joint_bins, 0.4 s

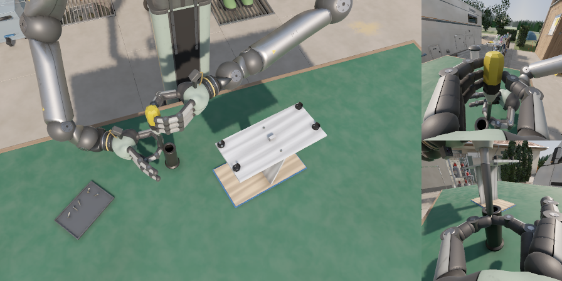R joints -4 37 -15 67 -58 50 82, 433 -217 853, 46 89 2, 89 -46 0, 0, tips 0 -9 129, 23 88 140, 0 5 130, -23 88 140. L joints 39 24 -92 100 16 3 131, 431 -213 1011, 30 -95 0, -95 -30 0, 27, tips 0 24 145, 23 -20 146, 0 -20 146, -23 -20 147. Torso joints 840. Base. Camera 863 -233 1634, -46 18 -87, 33 94 2

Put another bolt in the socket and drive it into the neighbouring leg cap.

129 128 127 127 128 129 127 0 128 129 127 128 129 127 128 128 128 128 128 128 134 130 127 137 128 120 131 24 128 128 128 128 128 128 128 128 128 128 128 128 129 128 128 128
